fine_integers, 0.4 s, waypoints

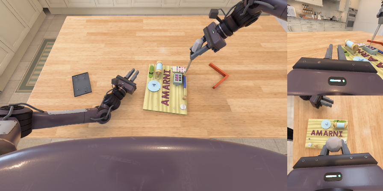R 574 -232 208, 0 57 -82, 100 0 0, 34. L 559 46 80, 86 -51 0, -51 -86 0, 16. Base. Head 0 62. Camera 121 -1 639, 47 0 -89, 0 -100 0
57372,-23176,20805,-18707,-18737,-5926,3421,55926,4571,8023,19217,-5201,19231,1605,0,0,0,-12,10823

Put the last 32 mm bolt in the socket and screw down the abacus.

57328,-23135,20460,-18710,-18742,-5928,0,55896,4572,8032,19206,-5205,19238,1605,-2,5,3,-5,10795
